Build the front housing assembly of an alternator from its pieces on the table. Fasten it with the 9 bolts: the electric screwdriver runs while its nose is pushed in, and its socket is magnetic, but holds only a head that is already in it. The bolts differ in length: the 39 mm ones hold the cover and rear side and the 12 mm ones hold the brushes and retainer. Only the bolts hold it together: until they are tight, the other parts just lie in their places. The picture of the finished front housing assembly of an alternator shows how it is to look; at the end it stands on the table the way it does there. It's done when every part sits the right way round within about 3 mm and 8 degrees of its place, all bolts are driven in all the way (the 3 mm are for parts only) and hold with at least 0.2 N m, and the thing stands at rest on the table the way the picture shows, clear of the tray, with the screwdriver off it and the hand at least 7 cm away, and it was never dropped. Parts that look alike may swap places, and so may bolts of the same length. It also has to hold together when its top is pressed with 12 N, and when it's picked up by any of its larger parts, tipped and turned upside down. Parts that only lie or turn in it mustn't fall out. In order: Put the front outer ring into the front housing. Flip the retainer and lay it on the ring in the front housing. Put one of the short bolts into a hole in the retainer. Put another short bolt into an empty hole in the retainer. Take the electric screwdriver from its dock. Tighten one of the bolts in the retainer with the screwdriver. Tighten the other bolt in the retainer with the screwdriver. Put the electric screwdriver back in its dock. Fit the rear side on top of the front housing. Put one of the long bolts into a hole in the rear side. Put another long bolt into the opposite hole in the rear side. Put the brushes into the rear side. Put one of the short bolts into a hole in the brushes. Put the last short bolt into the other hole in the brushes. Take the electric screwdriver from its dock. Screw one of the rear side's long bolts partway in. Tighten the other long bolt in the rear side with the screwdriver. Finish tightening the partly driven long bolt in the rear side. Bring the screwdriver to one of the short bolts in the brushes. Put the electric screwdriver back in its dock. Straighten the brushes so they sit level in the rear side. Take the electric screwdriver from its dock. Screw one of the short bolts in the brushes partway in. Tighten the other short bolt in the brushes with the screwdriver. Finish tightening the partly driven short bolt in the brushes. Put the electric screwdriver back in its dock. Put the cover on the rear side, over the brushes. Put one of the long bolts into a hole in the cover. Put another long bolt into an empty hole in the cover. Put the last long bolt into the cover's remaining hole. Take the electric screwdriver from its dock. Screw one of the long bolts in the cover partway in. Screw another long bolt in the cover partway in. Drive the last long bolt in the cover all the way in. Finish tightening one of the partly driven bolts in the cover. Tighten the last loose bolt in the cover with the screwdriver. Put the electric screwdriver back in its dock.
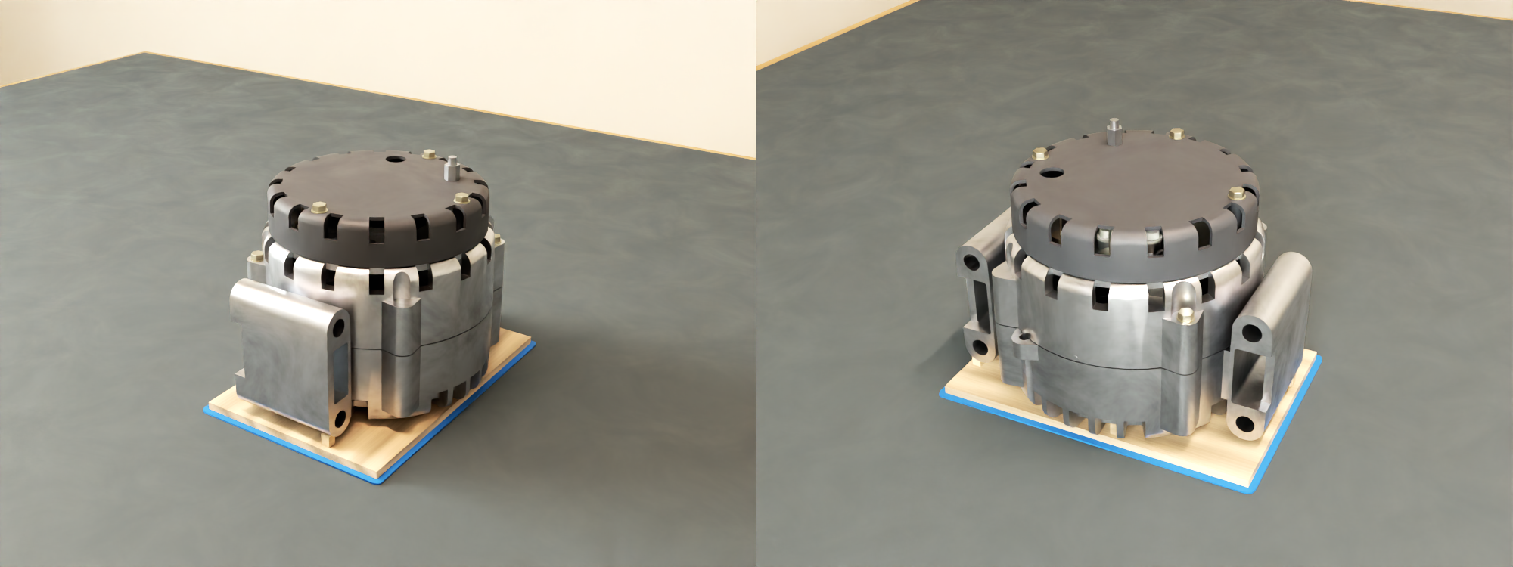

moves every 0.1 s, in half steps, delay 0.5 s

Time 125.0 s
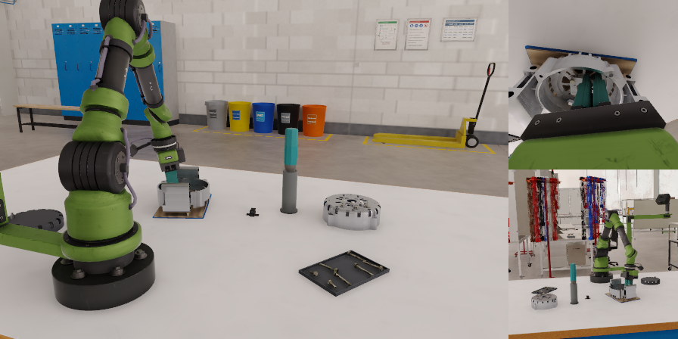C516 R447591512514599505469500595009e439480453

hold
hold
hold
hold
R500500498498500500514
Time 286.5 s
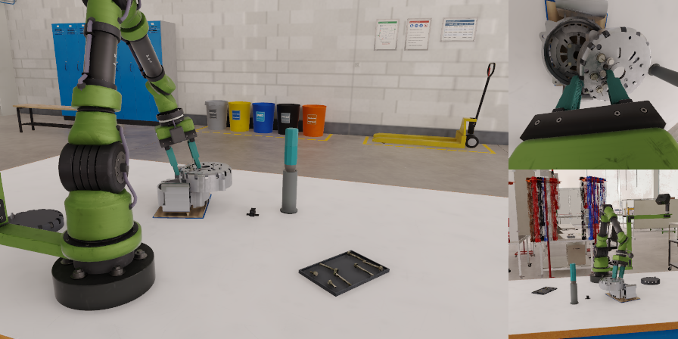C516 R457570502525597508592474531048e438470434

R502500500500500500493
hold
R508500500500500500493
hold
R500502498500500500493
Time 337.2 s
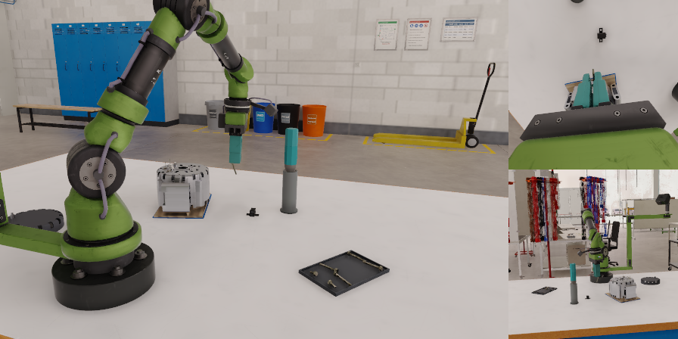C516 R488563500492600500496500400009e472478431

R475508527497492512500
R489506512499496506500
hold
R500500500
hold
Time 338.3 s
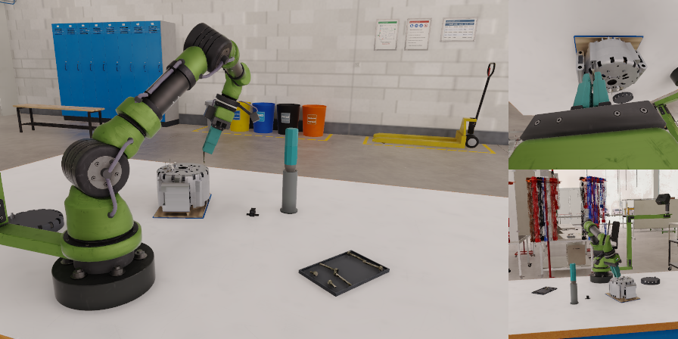C516 R469562521462592492521500402009e479494450

R500508500
R502520500
R502520500
R500512500
R500508500
R500508500
R500506498
R500506500
R502506500
R500506500
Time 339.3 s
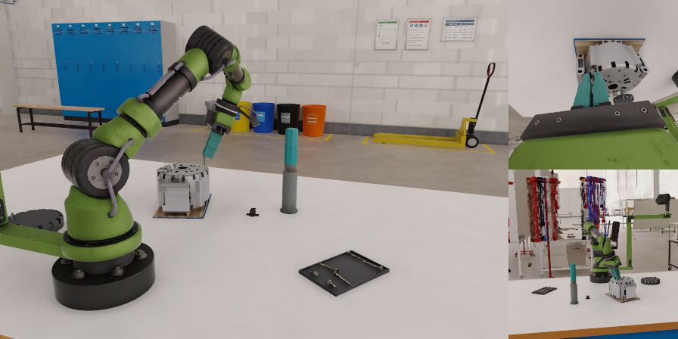C516 R469565521462592492521500402009e480495451

R500504500
hold
hold
hold
hold
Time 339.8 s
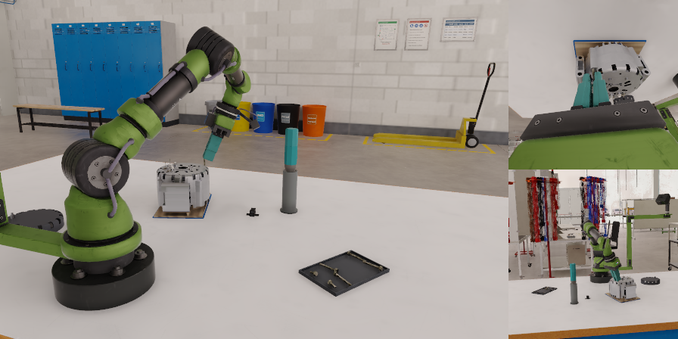C516 R469567521462592492521500402009e481496451

R500502500
R500506500
R500510500
R500510500
R500510500
R500510500
R500508500
R500504500
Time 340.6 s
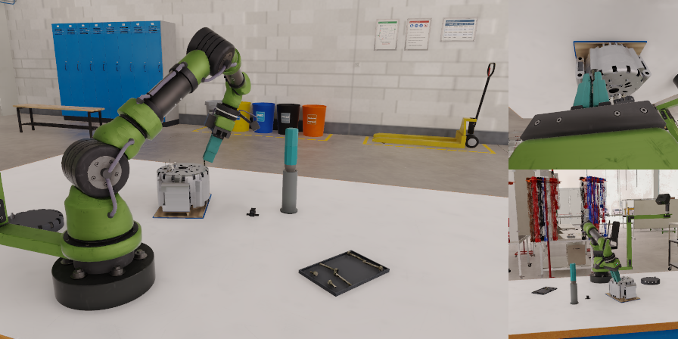C516 R469568521462592492521500402009e481496451

hold
hold
hold
R500500500500500500515
R500500500500500500506
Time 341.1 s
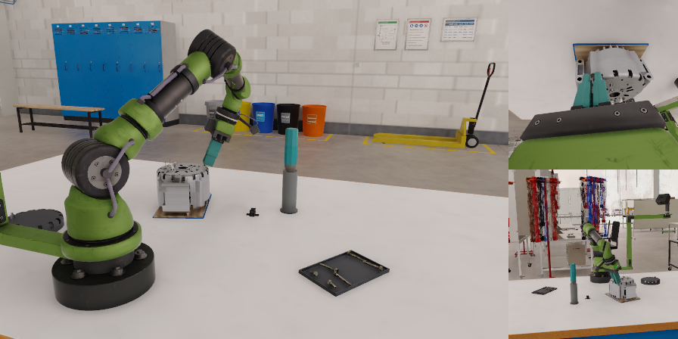C516 R469571521462592492521500402009e481497451

hold
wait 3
R500496500
R500486500
R500476500500500500526
R500470500
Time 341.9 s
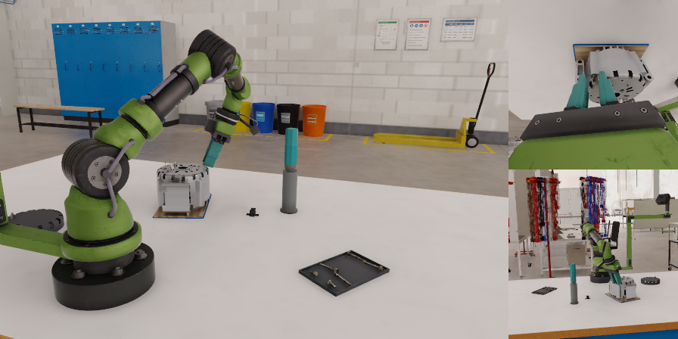C516 R469571521462592492521500402020e481497451

R498466500
R498468500
R500474498
hold
R500496500
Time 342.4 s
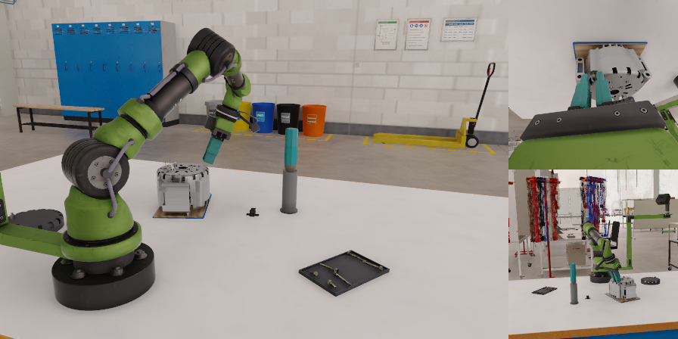C516 R469568521462592492521500402015e481496451

R500500500
hold
hold
hold
hold
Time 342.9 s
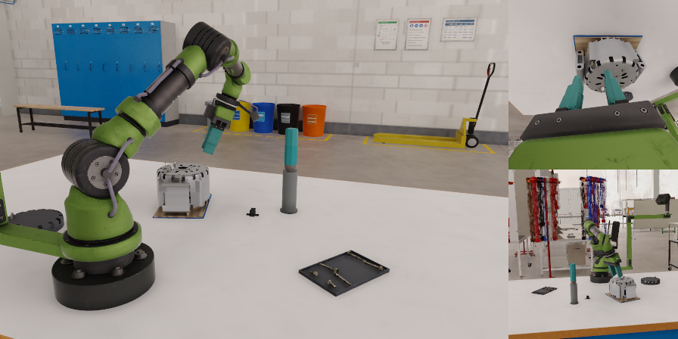C516 R469561521462592492521500402041e479494450

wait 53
R500500500500500500492
R508500494503504497500
R518500484504510491500
R531500470506516485500
R542500458506520481500e494458443
R550502452507522477500
R554504453506524475500
R556506451506526473500
R554508451504526472500
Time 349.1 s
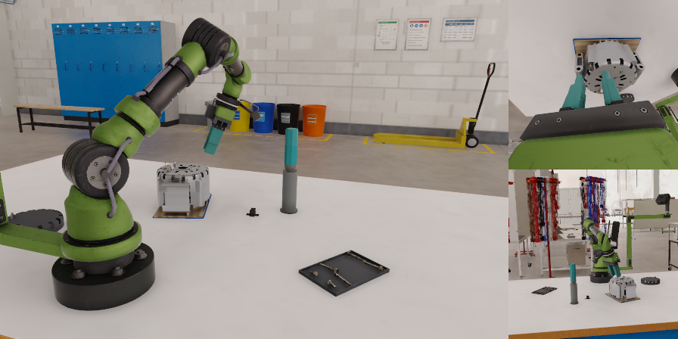C516 R471561519464593495517501402033e479491447

R555510449502524472500
R557510449502524474500
R557510447500524473500
R554512445500524471500
R554514443498524471500
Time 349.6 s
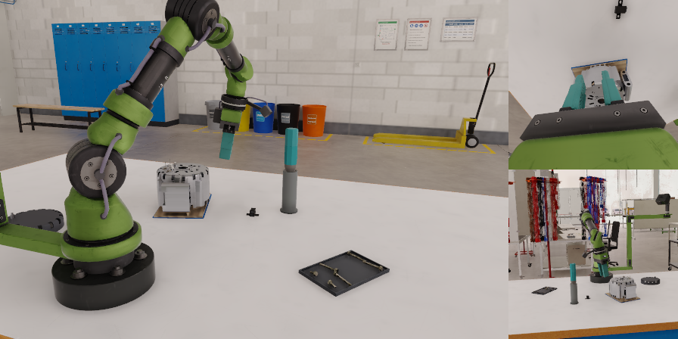C516 R484562507486599507496506400033e474480432

R556514443496524472500
R558514444494524472500
R561514440494524472500
R561516440492524472500
R559516438490524471500
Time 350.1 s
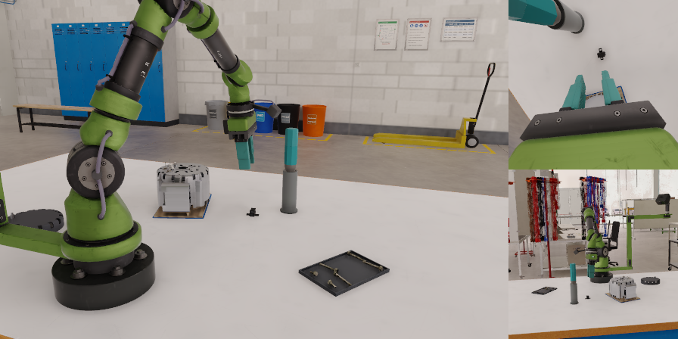C516 R499565492514599509476512404033e464472424

R557516437490522473500
R557516439488522473500
R557518439486524472500e526514520
R558518435485524474500
R558518433483522476500
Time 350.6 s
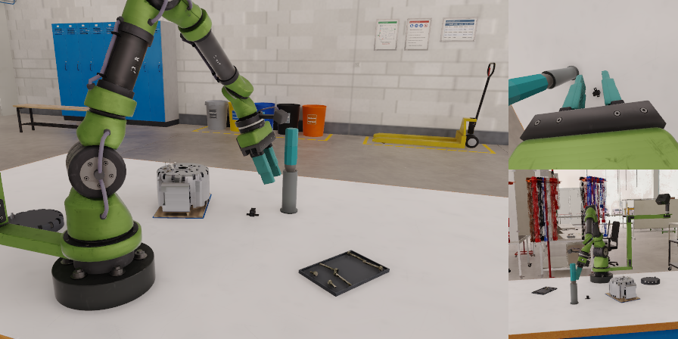C516 R516569476540592498458516411033e460471424

R556520435481522475500
R556524435481522477500
R554526434480522479500
R550528435478522479500
R547530439478520481500
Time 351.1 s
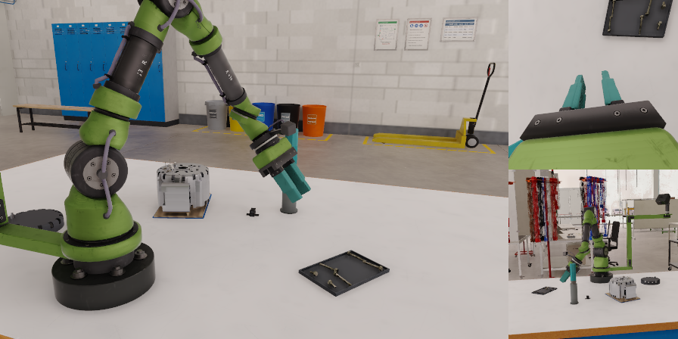C516 R532574459559578477444519419033e465474428

R538524449481516485500
R527518463486512491500
R516510477493506494500
R506504491497502497500
hold
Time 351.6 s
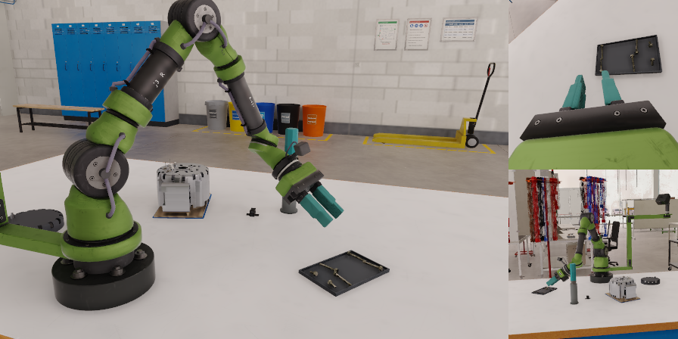C516 R547581441565558451432518429033e476484439

hold
hold
hold
hold
hold
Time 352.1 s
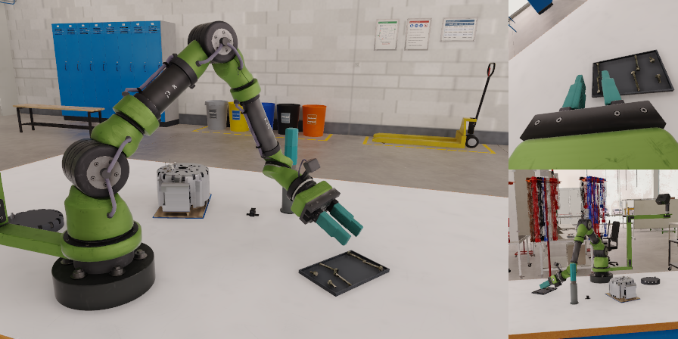C516 R553585432565546439427516434033e482492444

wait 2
R500500500500500500482
R500514498
R500532498502502502500
R500534498e521524505
R500528500
R500518500
R500512500
R500506500
hold
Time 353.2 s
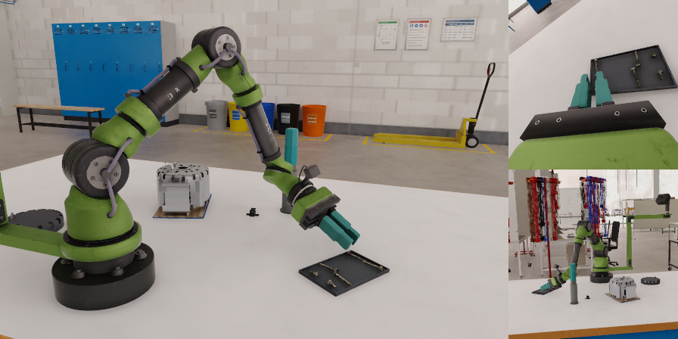C516 R553590432564547439426515435015e484494445

R500502500500500500486
hold
hold
hold
hold
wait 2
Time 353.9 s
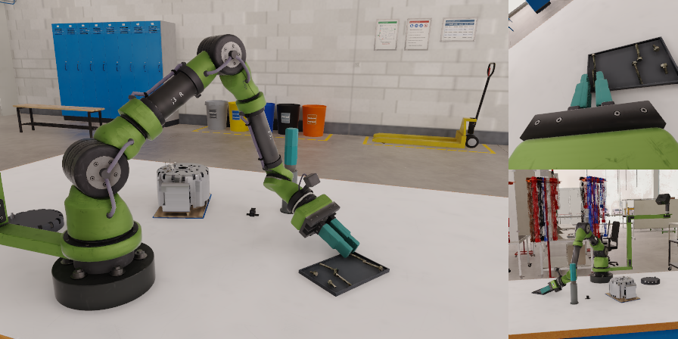C516 R553593432564547439426516435015e486498446

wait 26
R500500500
R500484500
R502460500
R502438500
R500424500
R498410502
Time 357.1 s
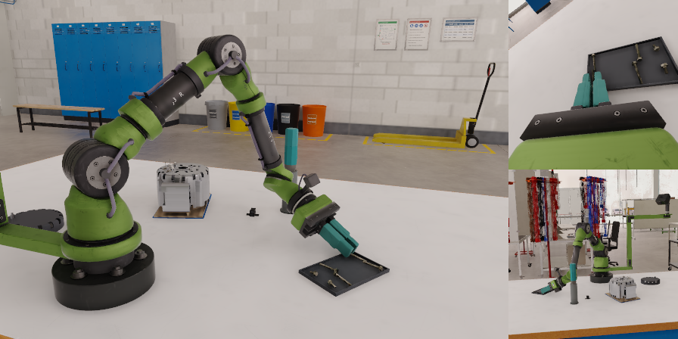C516 R553593432564547439426516435008e486498446

R497400503
R493396511502502500500e452448460
R485400521506502501500
R470416540514504501500
R457434562522506503500
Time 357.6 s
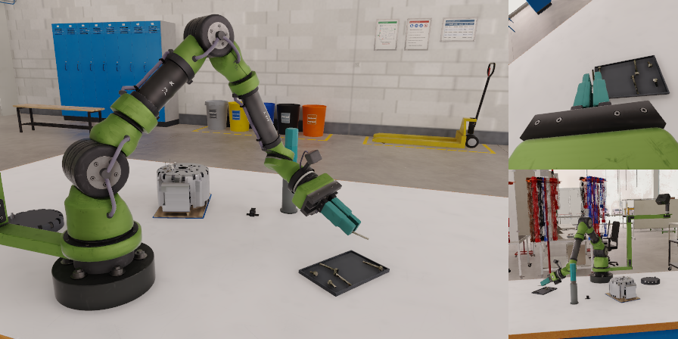C516 R553579432564547439426516435008e481490442

R448454576526508504500
R442470583530508505500
R434488583531506507500
R428500582531506507500
R420506582533508508500
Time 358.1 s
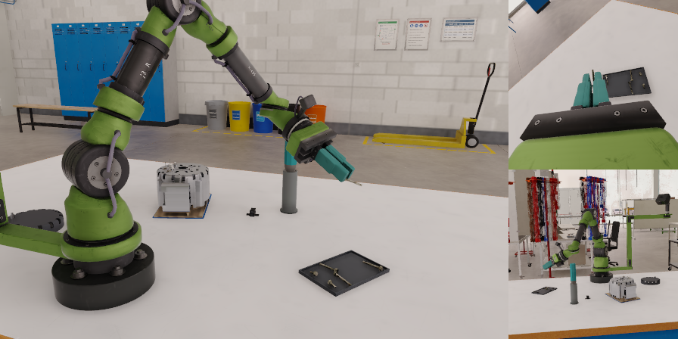C516 R548553439562552442425520438008e467476433

R414508581535508510500
R411508574534508512500
R410504570534508512500
R406502561536506514500
R404500552536506514500
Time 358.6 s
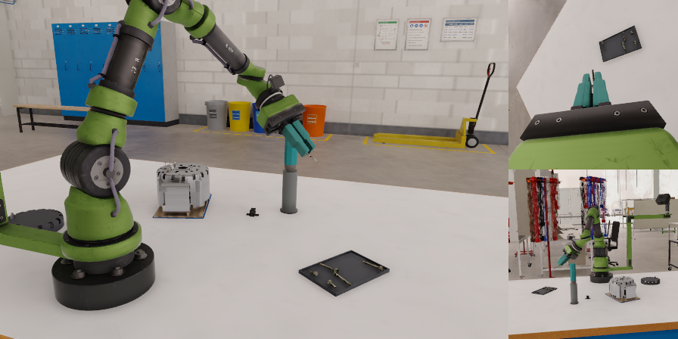C516 R530548462555570456419532450008e459472431

R401500545533508516500
R400500543533508518500
R399502536533506518500
R398502532533506518500
R402502525532508520500
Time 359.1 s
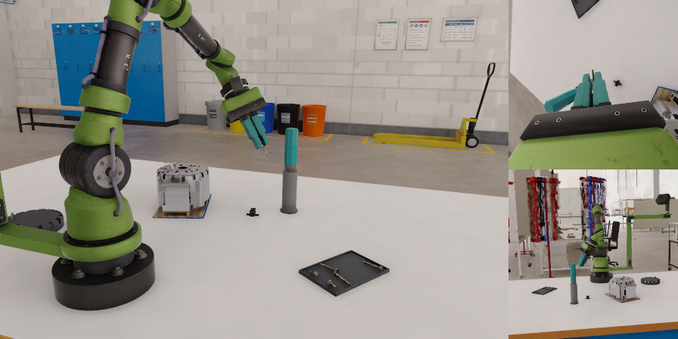C516 R505549480544587479413536467008e452470428

R406502517532508522500
R405502513532506524500
R404502509530506523500
R405504503527508525500
R410510498527508525500
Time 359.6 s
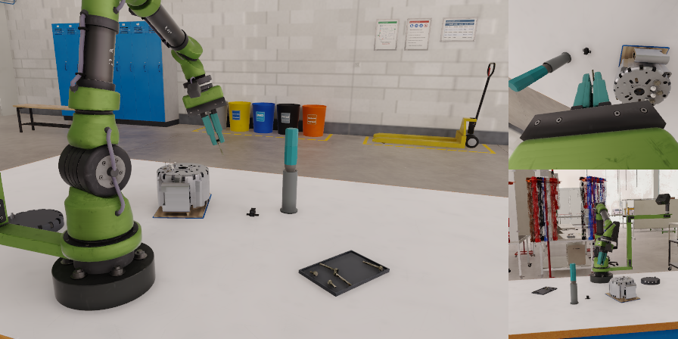C516 R478549491529596505406529484008e442467419

R423528497524506522500
R439546496518504519500e488502489
R464550498510502510500
R488544497
R496528499
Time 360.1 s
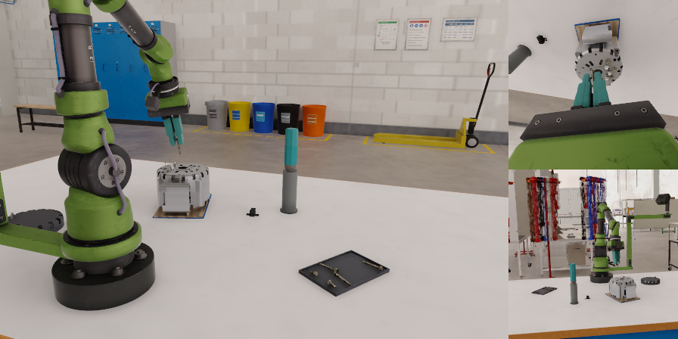C516 R452550493509595531401511497008e433465406

hold
hold
hold
hold
hold
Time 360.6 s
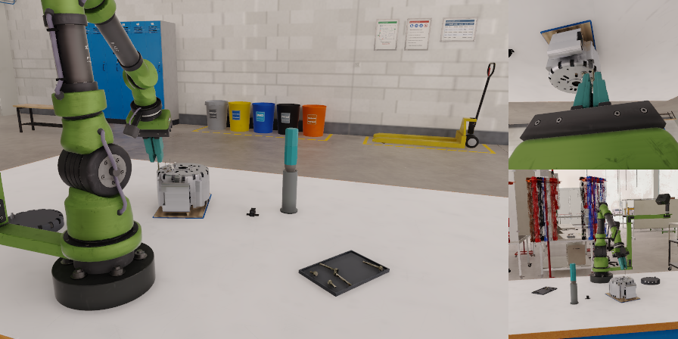C516 R441561492501591541400501500008e431466404

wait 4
R500504498
R502514498501500504500
R502522498
R500520498
R500512500500498502500
R502508500
R502506498
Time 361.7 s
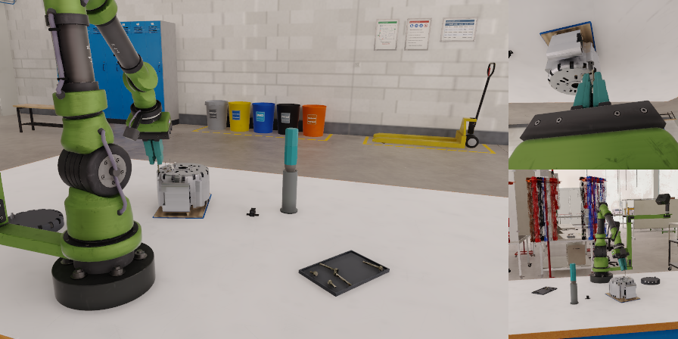C516 R441562492500591541400500500008e431466405

R500506498
R500506500
R500506500
R500504498
hold
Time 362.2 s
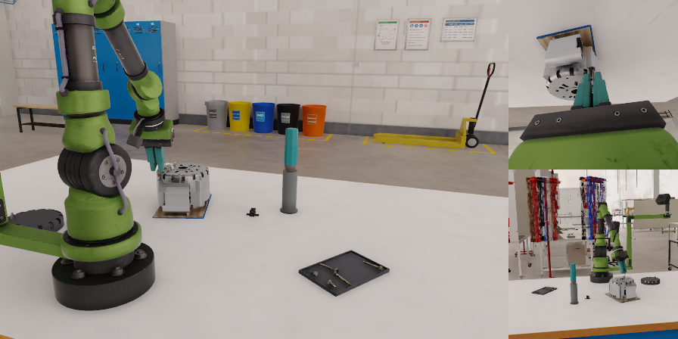C516 R441567492498591541400498499008e434465408

hold
hold
hold
hold
R500504500
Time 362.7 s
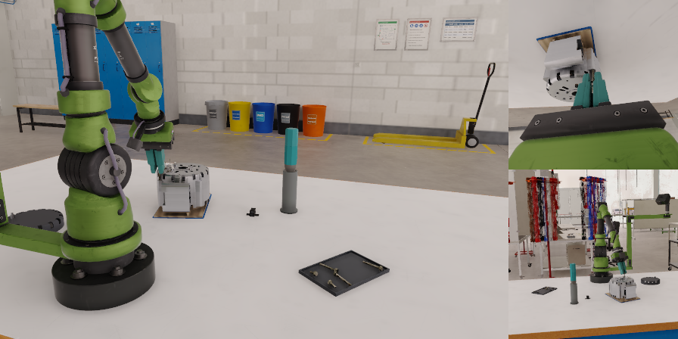C516 R441568492498591542400498499008e434465409

R500506500
hold
hold
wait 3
R500502500
R500504500
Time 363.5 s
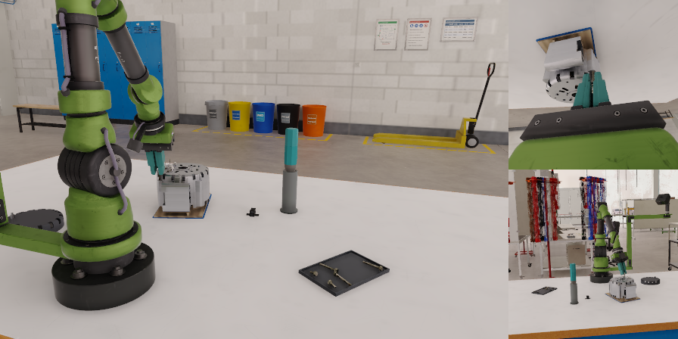C516 R441569492498591541400498499008e435465410

R500506500
R500506498
R500506498
R500508500
R500508500
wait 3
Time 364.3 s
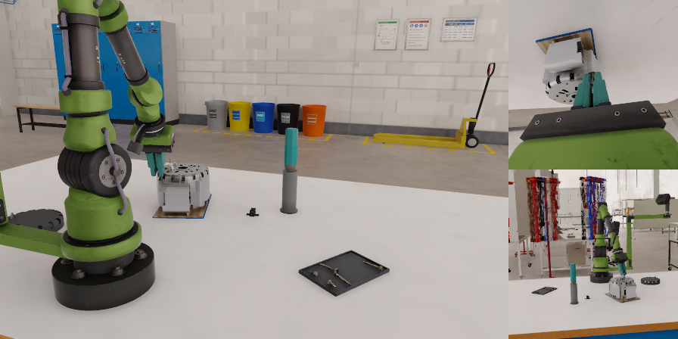C516 R441570492498591542400498499008e435465410

hold
R500498500500500500514
R500498500500500500506
R500500500
hold
R500496500
R500484500
R500474500500500500526
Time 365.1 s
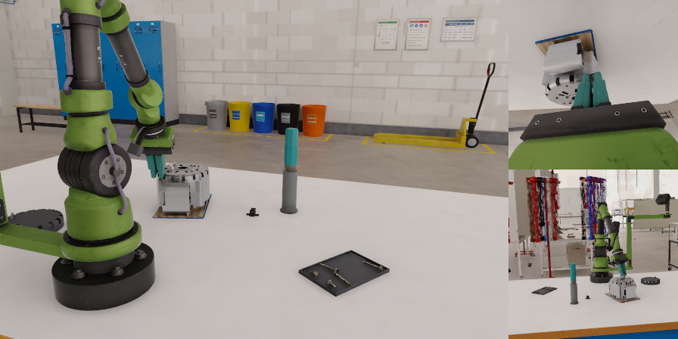C516 R441571492498591541400498499008e436466411

R500468500
R500468500
R502470500
R502478500
R500490500
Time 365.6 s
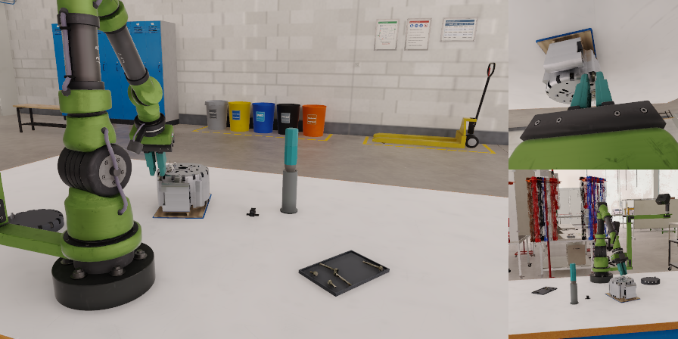C516 R441569492498591541400498499014e435465410

hold
hold
hold
hold
hold
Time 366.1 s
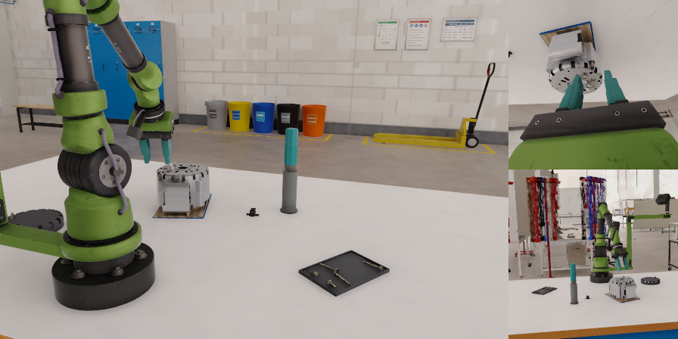C516 R441561492498591541400498499040e432466404

hold
hold
hold
hold
hold
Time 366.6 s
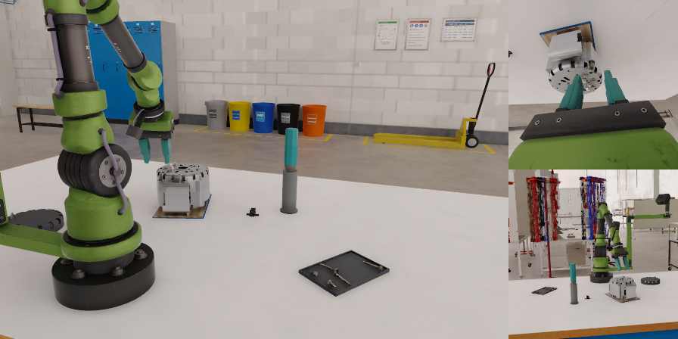C516 R441561492498591541400498499040e432466404

hold
hold
hold
hold
hold
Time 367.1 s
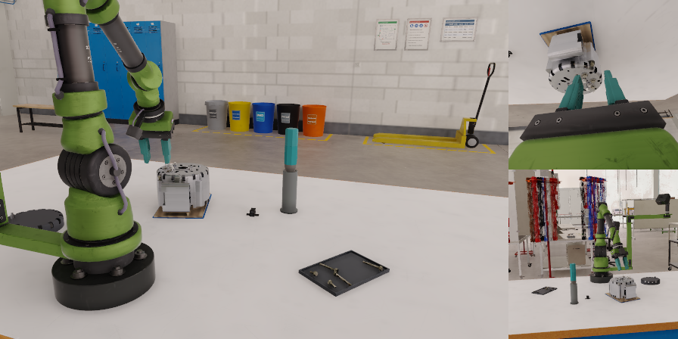C516 R441561492498591541400498499040e432466404

hold
hold
hold
hold
hold
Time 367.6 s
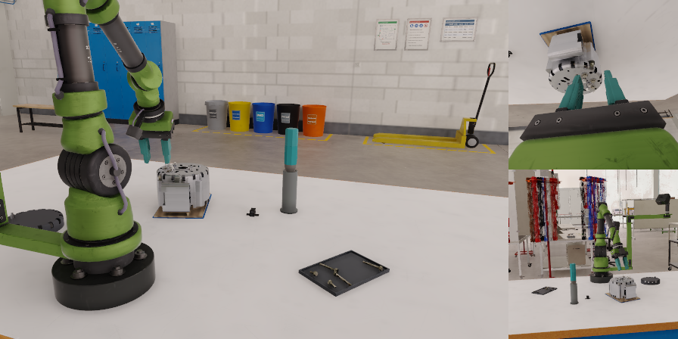C516 R441561492498591541400498499040e432466404

hold
hold
hold
hold
hold
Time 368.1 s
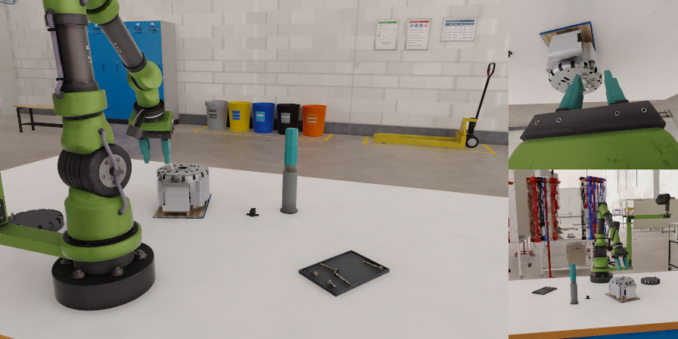C516 R441561492498591541400498499040e432466404

hold
hold
hold
hold
hold
